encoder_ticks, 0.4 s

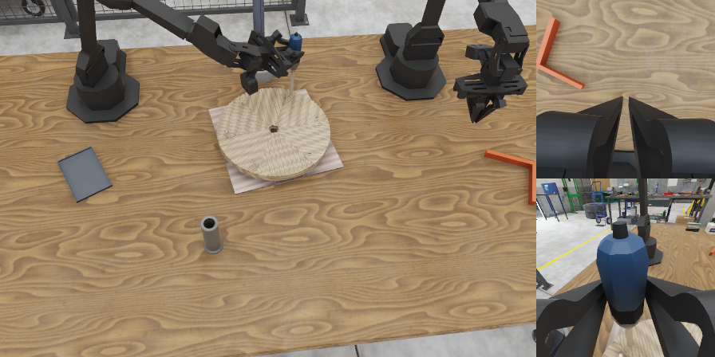R joints 66 16 98 84 45 75, 146 80 965, -40 85 -36, 90 43 3, 31. L joints 0 -7 103 0 78 0, 400 469 957, 10 0 -100, -1 -100 -1, 6. Camera 1031 -111 1744, -54 8 -84, 11 99 2
2800,2229,3164,3002,2563,2899,31,2052,1968,3225,2044,2936,2045,6

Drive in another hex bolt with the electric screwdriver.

2799,2231,3169,3008,2563,2891,21,2052,1968,3225,2044,2936,2045,6
